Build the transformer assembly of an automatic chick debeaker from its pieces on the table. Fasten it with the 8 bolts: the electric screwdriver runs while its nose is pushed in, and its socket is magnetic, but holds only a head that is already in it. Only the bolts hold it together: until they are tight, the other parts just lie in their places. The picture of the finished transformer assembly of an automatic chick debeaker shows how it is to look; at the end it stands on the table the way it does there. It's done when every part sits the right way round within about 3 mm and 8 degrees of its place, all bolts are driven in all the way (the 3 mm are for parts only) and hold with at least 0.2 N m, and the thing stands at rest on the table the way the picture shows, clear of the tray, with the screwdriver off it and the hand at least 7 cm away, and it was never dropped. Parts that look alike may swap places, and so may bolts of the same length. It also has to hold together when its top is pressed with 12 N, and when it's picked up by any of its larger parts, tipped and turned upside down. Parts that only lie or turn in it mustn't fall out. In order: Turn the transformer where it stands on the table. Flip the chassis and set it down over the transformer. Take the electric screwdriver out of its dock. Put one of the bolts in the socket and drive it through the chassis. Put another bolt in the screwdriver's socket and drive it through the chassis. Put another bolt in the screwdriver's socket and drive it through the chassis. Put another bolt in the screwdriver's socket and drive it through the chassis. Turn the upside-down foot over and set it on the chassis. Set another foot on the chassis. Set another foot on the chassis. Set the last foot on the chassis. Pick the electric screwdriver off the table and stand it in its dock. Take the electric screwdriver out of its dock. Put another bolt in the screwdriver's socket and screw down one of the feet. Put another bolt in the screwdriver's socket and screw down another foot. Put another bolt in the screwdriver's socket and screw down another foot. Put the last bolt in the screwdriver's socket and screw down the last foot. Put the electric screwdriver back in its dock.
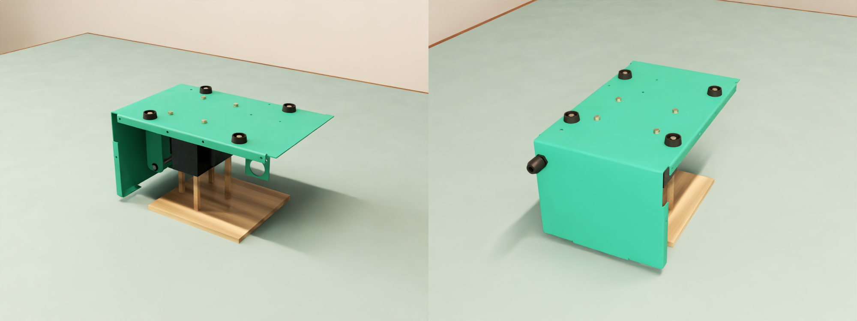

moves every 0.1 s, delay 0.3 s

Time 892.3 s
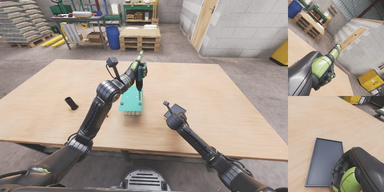C547 R552653338486594531590500543000t518538606i520551607m506543572r490541564l479540557e587622256 L510562350596507527527501404000t565404579i522466568m505467570r489469570l471454578e431617281 E502547

Rm500500497r500500497l500501498
Rm500500497r500500497l500501498
Rm500500497l500501498e444529466
R500500499i501497498r500501498l500501498
R503501495t500502499m500501498
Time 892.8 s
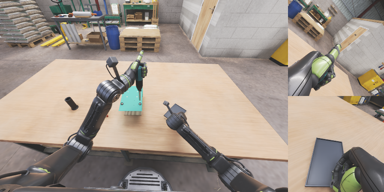C547 R552653338486594531590500543000t518538606i519551608m507544567r490540560l479540554e587622256 L510562350596507527527501404000t565404579i522466568m505467570r489469570l471454578e431617281 E502547

R501498499m500501500l500500501
R501496499i500498499m500500501r499501501
R500492499m500500502
R500489499
R500488499
